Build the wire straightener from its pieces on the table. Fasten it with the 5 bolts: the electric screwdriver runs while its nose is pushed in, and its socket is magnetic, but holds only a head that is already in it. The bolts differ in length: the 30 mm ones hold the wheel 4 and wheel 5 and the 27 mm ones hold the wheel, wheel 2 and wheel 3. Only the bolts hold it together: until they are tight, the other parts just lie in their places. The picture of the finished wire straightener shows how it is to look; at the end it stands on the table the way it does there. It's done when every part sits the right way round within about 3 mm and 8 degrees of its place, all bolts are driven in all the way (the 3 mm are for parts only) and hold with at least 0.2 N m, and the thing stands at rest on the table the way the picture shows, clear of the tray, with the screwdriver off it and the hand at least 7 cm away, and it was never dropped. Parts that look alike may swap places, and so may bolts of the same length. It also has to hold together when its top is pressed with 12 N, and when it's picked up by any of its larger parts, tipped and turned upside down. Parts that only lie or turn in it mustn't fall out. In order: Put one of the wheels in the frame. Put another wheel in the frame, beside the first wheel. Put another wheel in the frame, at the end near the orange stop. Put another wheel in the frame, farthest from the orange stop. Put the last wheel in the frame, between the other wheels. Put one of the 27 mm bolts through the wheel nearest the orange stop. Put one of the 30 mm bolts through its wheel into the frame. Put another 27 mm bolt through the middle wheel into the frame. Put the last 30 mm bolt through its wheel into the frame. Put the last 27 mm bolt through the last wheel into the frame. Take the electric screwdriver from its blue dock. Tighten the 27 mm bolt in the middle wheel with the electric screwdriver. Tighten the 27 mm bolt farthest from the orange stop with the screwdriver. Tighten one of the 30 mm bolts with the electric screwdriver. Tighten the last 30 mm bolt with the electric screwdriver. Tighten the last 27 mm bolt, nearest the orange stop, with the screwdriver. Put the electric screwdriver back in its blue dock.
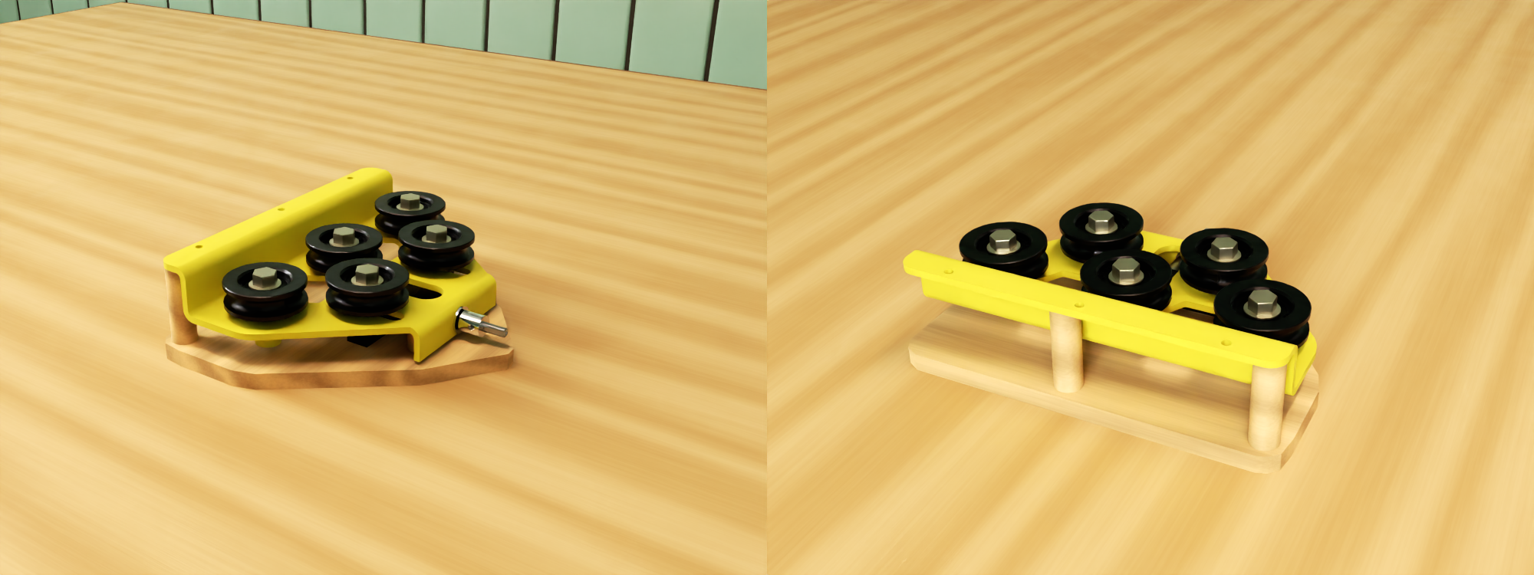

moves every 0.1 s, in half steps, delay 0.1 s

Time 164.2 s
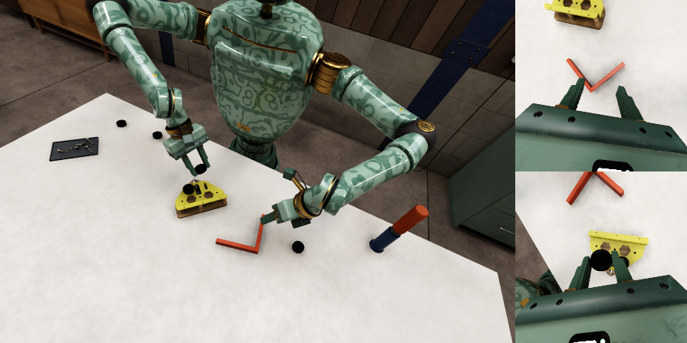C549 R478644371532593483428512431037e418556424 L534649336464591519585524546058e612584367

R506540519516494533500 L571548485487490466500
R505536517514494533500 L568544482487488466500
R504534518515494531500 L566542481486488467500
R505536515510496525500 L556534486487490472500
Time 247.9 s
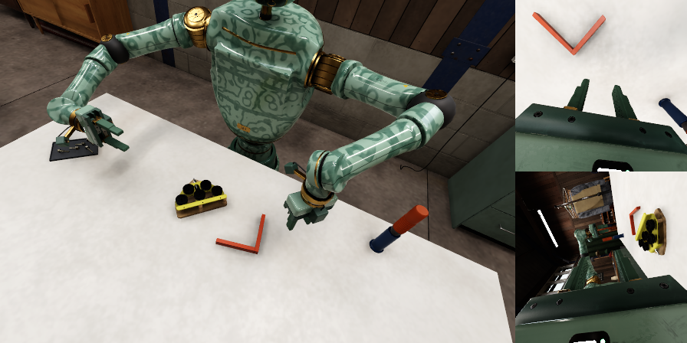C549 R422625376589501455500600502050e386607470 L546638329500600502592500539043e606565365

B500480500
B500466500
B500457500
B500454500
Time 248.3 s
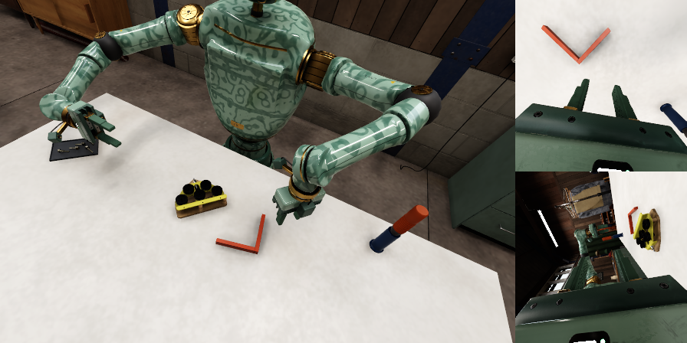C549 R410625382589501455500600502050e375607475 L534638335500600502592499539043e595565371

B500456501
B500465501
B500478500
hold
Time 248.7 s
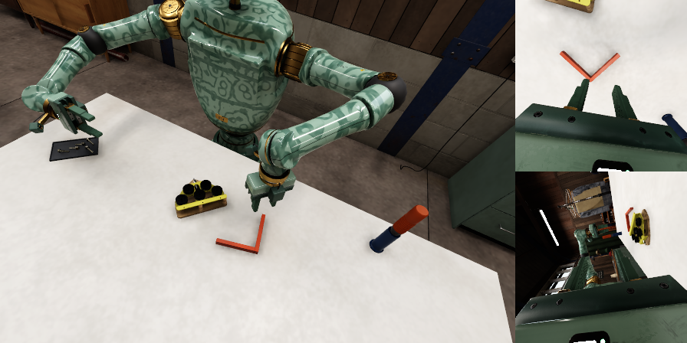C549 R396625388589500455501600502050e362607482 L521638341500600502592499539043e582565377

hold
hold
hold
hold
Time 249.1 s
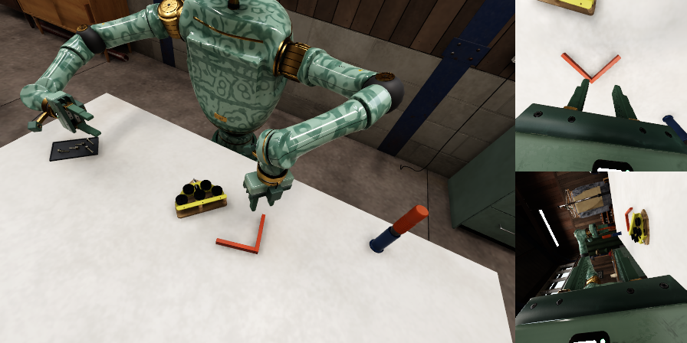C549 R397625388589501455500600503050e361607482 L521638341500600502592499539043e581565377

hold
hold
hold
hold
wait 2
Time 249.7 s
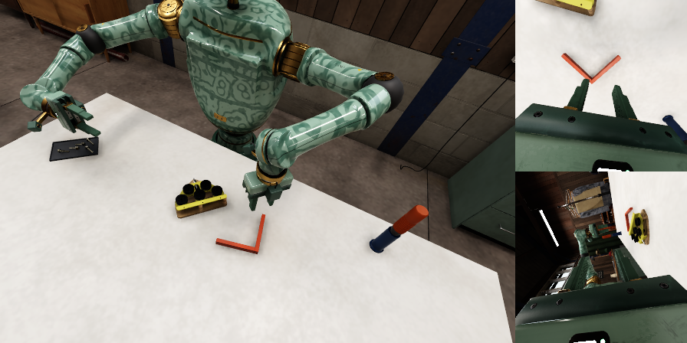C549 R397625388589501455500600503050e361607482 L521638341500600502592499539043e581565377

hold
R499500502501500503500
R492508506505500510500
R483516511508500518500
R474524514512500526500
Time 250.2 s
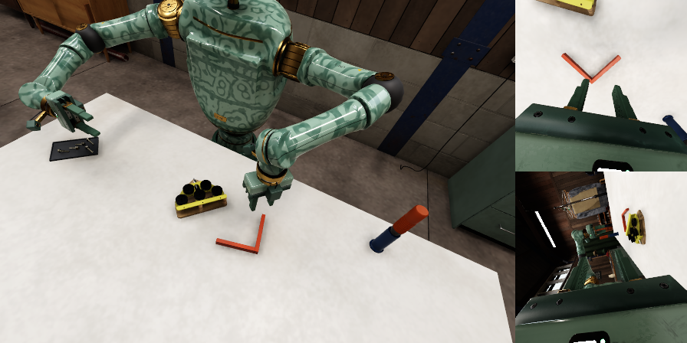C549 R395627389589508455494600506050e361605483 L521638341500600502592499539043e581565377

R469528515515500531540
R467530516516500533540
R468532518517500536540
R466532518517500536522
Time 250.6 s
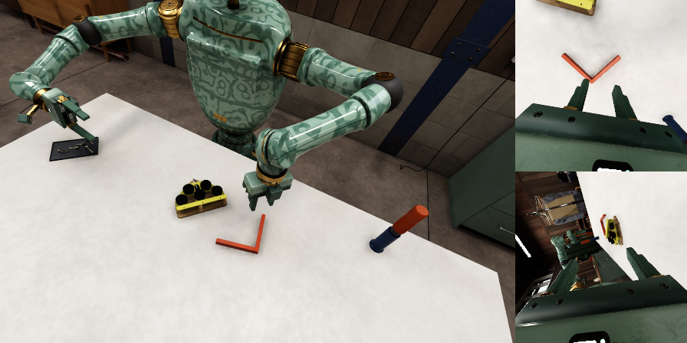C549 R389634392584534458471594517097e359599485 L521638341500600502592499539043e581565377

R464530519517500536500
R464530519517500536500
R464532517517500536500
R464532519517500536500
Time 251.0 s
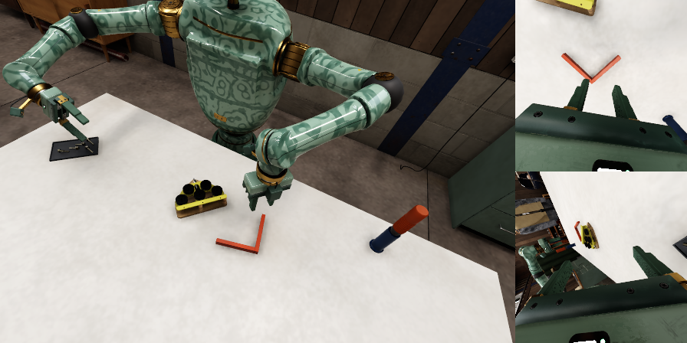C549 R381641396572559463448581528110e358594486 L521638341500600502592499539043e581565377

R463530521518498534500
R461528520518500534500
R462528518517500536500
R464526519517500536500
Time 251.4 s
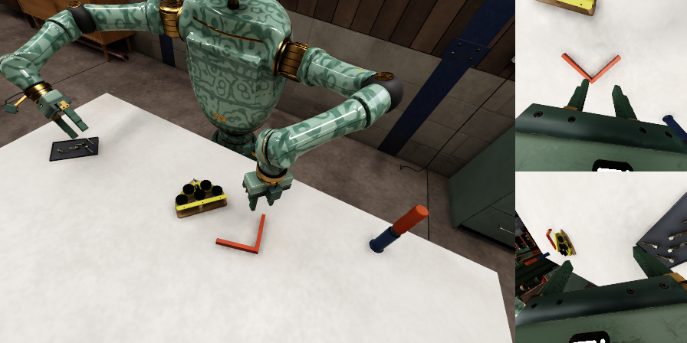C549 R373648400554580473430561538110e358590485 L521638341500600502592499539043e581565377

R463526521517500536500
R461526520517500536500
R461526520518500534500
R461526520518500534500
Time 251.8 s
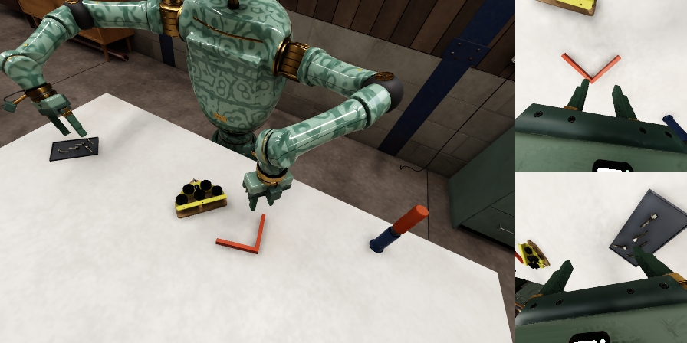C549 R365654404532593484418536544110e358587484 L521638341500600502592499539043e581565377

R461526520518498534500e501482485
R461522520516498533500
R462520518516500533500
R469514515511500527500
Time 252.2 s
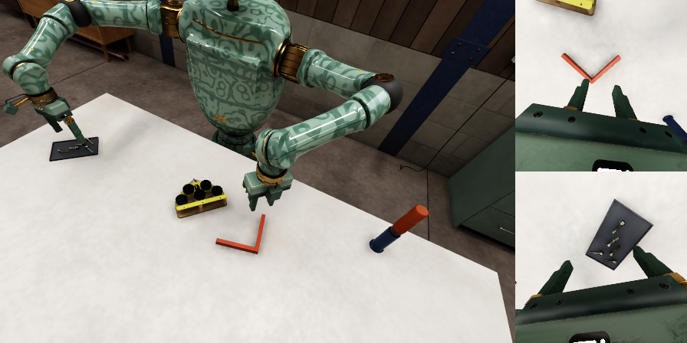C549 R356660408508600496412509546110e358584481 L521638341500600502592499539043e582566377

R479510512508500518500
R489506507506500508500
hold
hold
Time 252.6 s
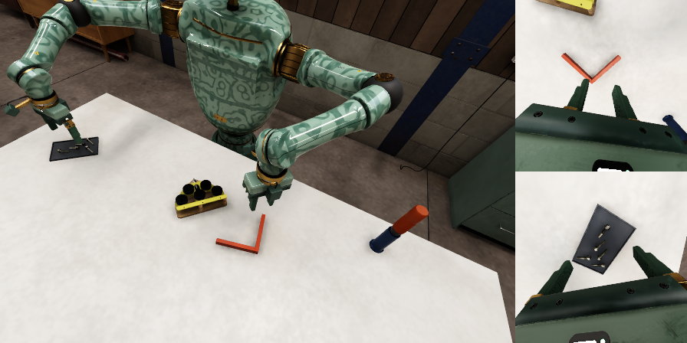C549 R353661410500600500412500547110e358584479 L521638341500600502592499539043e582566377

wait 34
B500499500
B500492500
B500480500
B500467500
